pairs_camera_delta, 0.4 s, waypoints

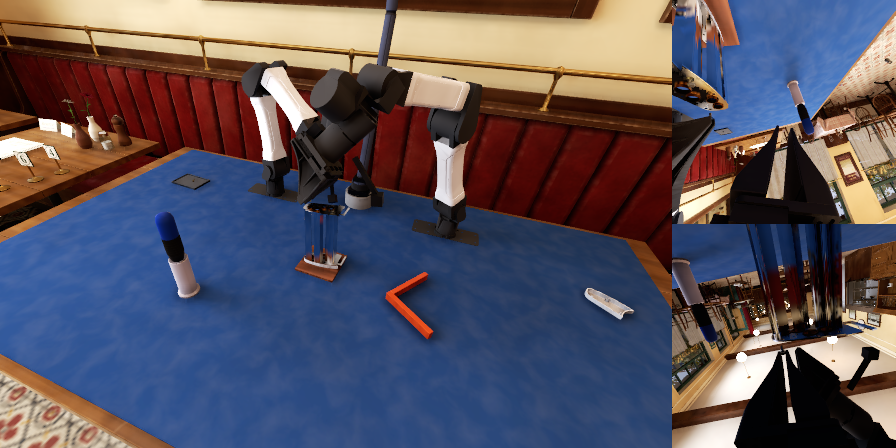R -57 -70 719, -29 61 -74, 96 21 -21, 6. L -61 -50 601, -73 55 41, -40 15 -91, 14. Camera 560, 4 -81 -58

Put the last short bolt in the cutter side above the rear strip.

R: position x=-1 y=+2 z=+3 rotation rx=-0.8 ry=-0.2 rz=-0.3 grip=-3 | L: rotation rx=-0.1 ry=+0.0 rz=+0.0 grip=-1
